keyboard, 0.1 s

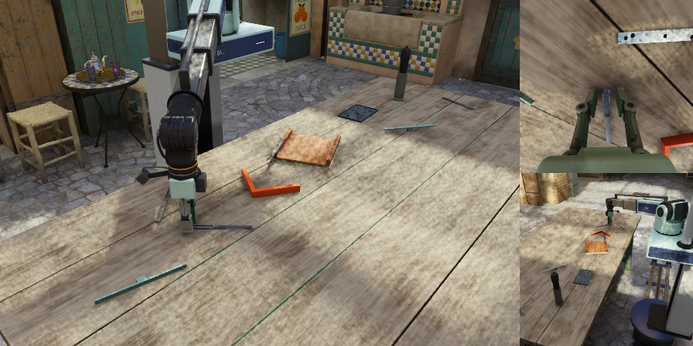R -168 593 809, 0 100 0, 3 0 100, 30. Base. Camera 610, 0 50 87, 100 0 0

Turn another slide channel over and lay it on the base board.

> d10
